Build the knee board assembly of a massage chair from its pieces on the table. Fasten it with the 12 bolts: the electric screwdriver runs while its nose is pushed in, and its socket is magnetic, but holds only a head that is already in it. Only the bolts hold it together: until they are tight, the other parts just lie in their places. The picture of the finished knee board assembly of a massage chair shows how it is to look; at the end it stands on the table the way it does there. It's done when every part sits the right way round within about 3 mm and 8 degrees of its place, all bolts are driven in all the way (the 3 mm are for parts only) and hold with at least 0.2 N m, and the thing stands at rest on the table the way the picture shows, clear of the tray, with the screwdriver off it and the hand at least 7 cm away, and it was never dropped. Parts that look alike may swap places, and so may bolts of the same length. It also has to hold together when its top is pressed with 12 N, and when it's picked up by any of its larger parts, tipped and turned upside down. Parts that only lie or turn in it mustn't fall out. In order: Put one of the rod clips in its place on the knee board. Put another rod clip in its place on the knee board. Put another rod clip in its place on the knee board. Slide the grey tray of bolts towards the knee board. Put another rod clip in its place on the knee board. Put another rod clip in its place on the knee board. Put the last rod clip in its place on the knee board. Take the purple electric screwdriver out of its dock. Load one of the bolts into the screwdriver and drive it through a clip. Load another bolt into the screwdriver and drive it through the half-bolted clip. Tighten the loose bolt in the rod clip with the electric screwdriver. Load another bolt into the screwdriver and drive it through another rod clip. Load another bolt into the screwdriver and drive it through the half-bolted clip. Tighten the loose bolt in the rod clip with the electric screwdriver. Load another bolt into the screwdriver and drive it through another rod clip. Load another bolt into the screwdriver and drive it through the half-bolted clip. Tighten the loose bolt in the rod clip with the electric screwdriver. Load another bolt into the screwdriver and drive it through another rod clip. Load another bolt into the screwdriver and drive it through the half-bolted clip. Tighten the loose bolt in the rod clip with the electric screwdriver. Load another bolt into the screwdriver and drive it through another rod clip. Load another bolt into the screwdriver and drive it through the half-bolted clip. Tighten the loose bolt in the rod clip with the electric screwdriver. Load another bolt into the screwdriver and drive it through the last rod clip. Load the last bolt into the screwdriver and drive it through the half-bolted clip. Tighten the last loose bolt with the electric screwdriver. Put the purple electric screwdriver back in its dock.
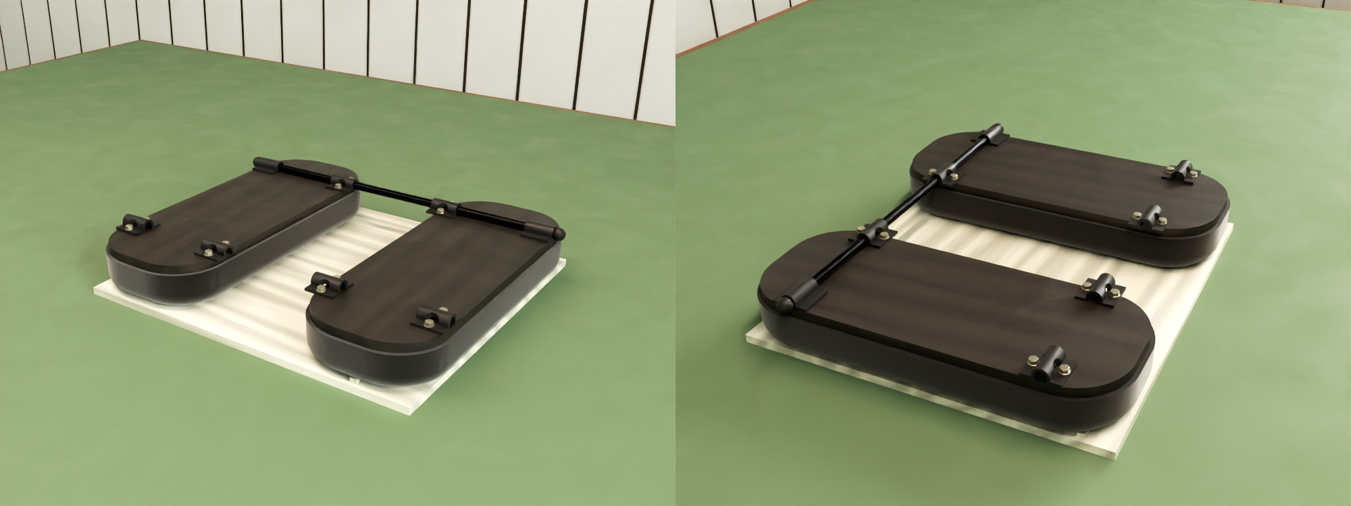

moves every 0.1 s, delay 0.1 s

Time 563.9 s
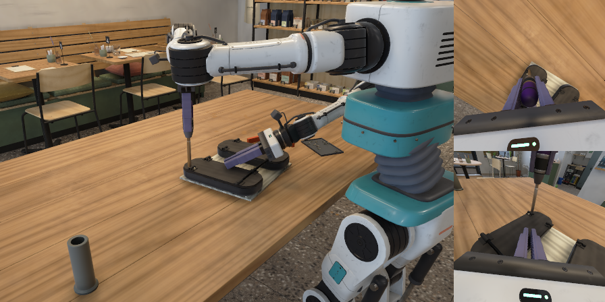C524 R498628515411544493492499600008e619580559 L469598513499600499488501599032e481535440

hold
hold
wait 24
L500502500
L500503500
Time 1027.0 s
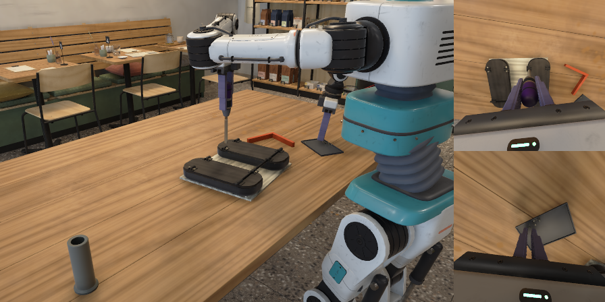C524 R590638593486599504473500404010e673554588 L497593551499600501542500591032e486534478

hold
R500501500
R500500500500500500490
hold
hold
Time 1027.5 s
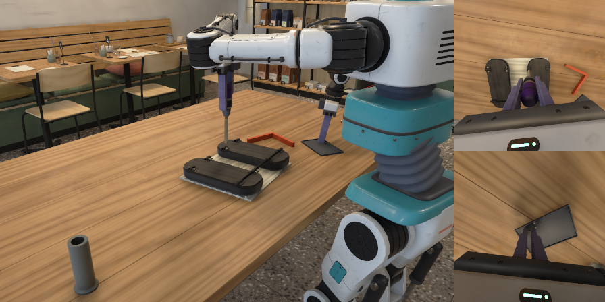C524 R591640593486599504473500404010e673554587 L497593551499600501542500591032e486534478

hold
hold
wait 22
R499496500500498500500
R498492499500495500500
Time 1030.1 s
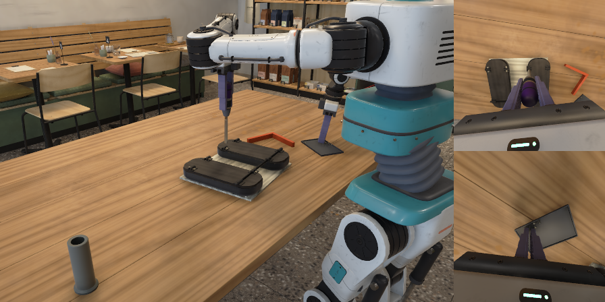C524 R591640593486599504473500404006e673554587 L497593551499600501542500591032e486534478

R497493499500490500500
R497497498500485500500
R497500498500483500500
R497500498500482500500
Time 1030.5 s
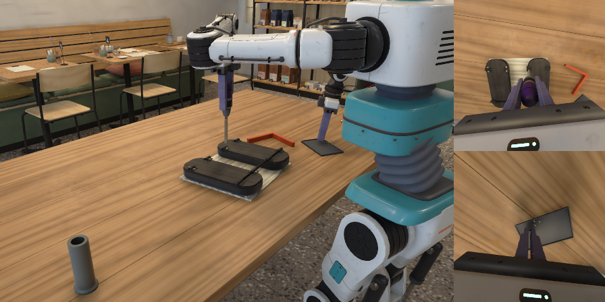C524 R590638592485599502490500400006e673553588 L497593551499600501542500591032e486534478

R496500498500482500500
R496500498500482500500
R497500497500482500500
R497500497501482500500
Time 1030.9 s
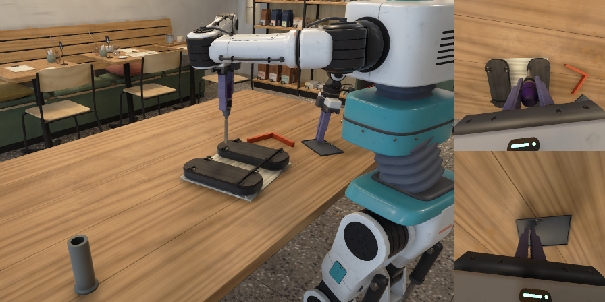C524 R588638591485599497518500402006e671553589 L497593551499600501542500591032e486534478

R497500498501482500500e494496502
R498500498500482500500
R497500498499483500500
R496500497500483500500
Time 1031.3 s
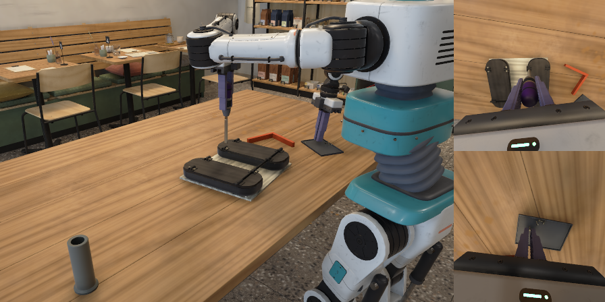C524 R587638590486599495541501409006e669552589 L497593551499600501542500591032e486534478

R497503498500488500500
R499507499500495500514
R500506499500499500504
hold
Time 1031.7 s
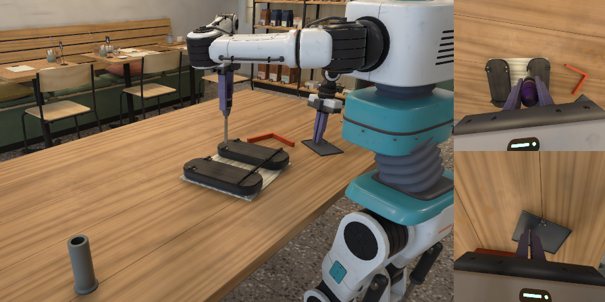C524 R586640589488599492556500417006e666553589 L497593551499600501542500591032e486534478

hold
R500500500
hold
hold
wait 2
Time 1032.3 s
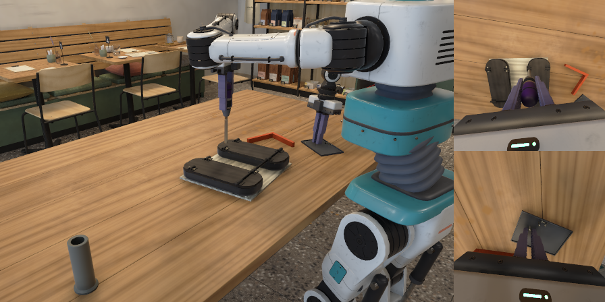C524 R586640589488599492556500417010e666553589 L497593551499600501542500591032e486534478

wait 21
R500497500500501500503
R500491501500504500503
R500488502500512501503
R500490503500522501496
R499492503500529501500
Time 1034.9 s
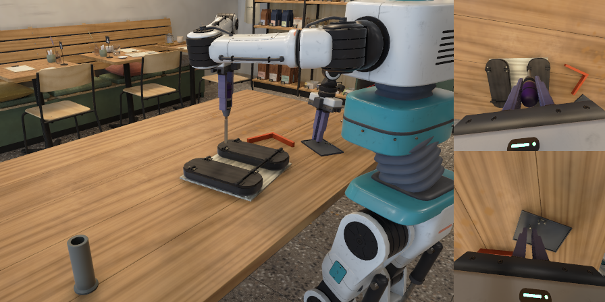C524 R586636590486599494545501411013e668552589 L497593551499600501542500591032e486534478

R499493503500532501500e504498500
R500494503499533501504
R500494503499533501500
R501494503500533501500
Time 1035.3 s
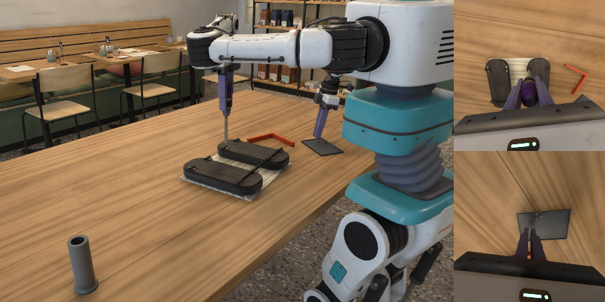C524 R585633591483599500505501400007e670551589 L497593551499600501542500591032e486534478

R501494503500534501500
R501494503500534500500
R502494502500533500500e497500500
R502494502501533501500
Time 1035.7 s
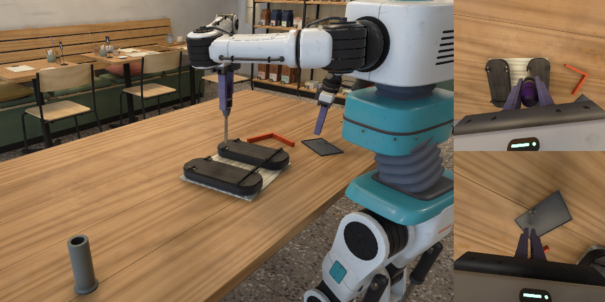C524 R586631593485598509450500413007e670553589 L497593551499600501542500591032e486533478

R503494503501534501500
R503495503501534501500
R503495503501533501500
R503498502500533500500
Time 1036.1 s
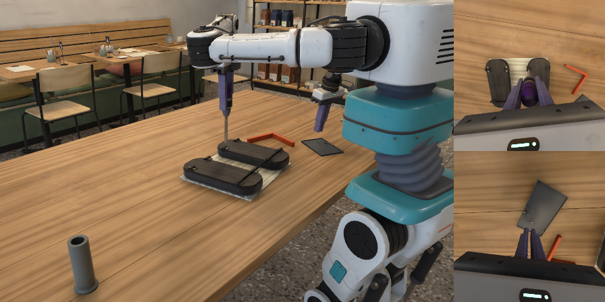C524 R587628594489598516417500444007e669554588 L497593551499600500542500591032e486533478

R503502501501534500500e489505500
R504505500501534500500
R504506500501534500500
R504506500501533500500
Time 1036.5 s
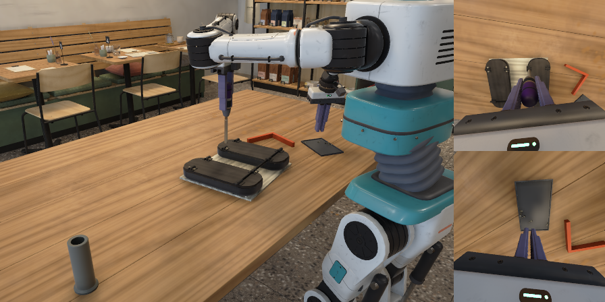C524 R589629595500598521400500497007e663558587 L497593551499600500542500591032e486534478

R503506500501533500500
R503506499501532500500
R503505498501530500500e488507498
R503505498501526499500
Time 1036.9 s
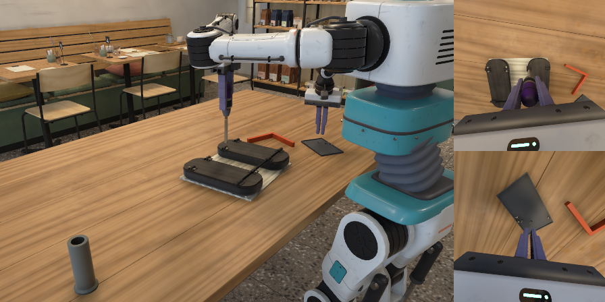C524 R591632595510598519411500545007e659562586 L497593551499600501542500591032e486534478

R502505499501522499500
R502506499500516500500
R500507499500510500500
R500507500501505500500
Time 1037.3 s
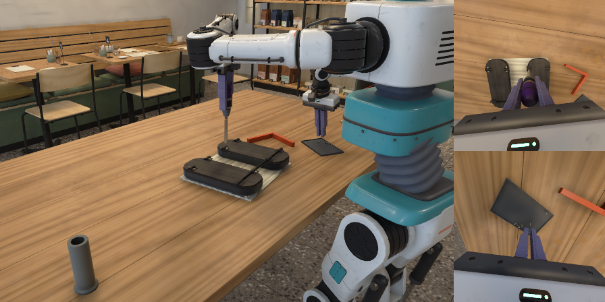C524 R592634594516597516428501569007e656565585 L497593551499600501542500591032e486534478

hold
hold
hold
R500500500
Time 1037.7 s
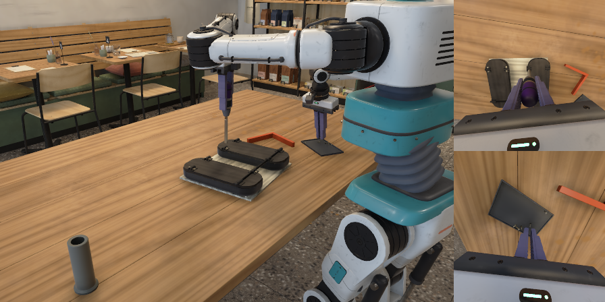C524 R591636594517597516430500571007e656565584 L497593551499600501542500591032e486534478

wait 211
R500503500499499500500
R500508500499497500500
R500510499500497500500
R500509499
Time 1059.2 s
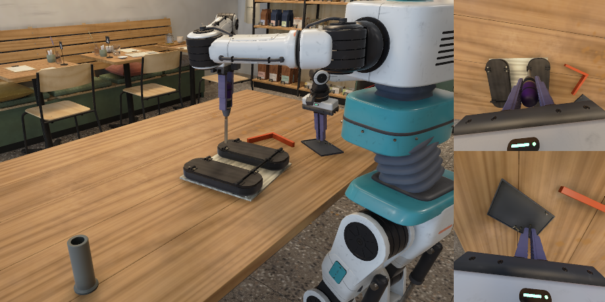C524 R591638594516597516427501569007e656566584 L497593551499600501542500591032e486534478

R500505499 L500499500
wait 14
R500501501
R499501501500500500493
hold
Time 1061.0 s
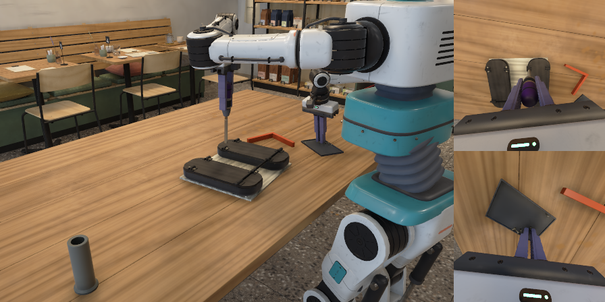C524 R591640594516597516427500569007e656567583 L497593551499600501542500591032e486534478

hold
hold
hold
hold
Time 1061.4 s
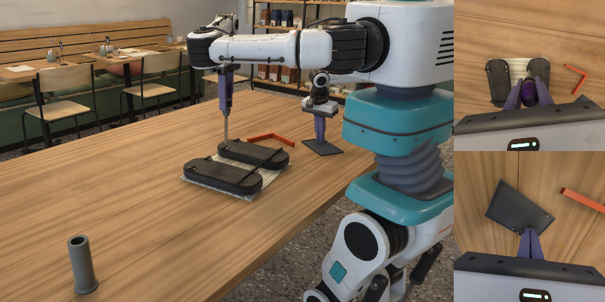C524 R591640594516597516427500569002e655567583 L497593551499600501542500591032e486534478

hold
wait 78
R500499500
R501491500500499500500
R501481499500496501500
